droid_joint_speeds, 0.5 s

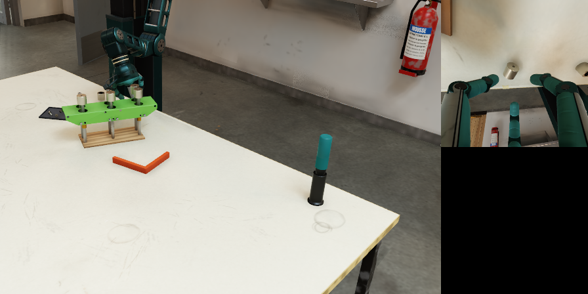R joints 76 13 103 28 -108 147, 198 -294 833, -13 37 -92, -87 40 28, 64, tips 0 -40 152, 35 20 153, -35 20 153. Torso joints 675. Base. Camera 1596 -1465 1572, -56 69 -46, 76 65 5

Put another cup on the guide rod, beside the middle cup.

[0.35, 0.31, -0.90, 0.43, 0.04, 0.45, 0.57, 0.000, 0.000, 0.000, 0.000, 0.000, 0.000, 0.000, 0.000, 0.000, 0.000, 0.000, 0.000, 0.000]
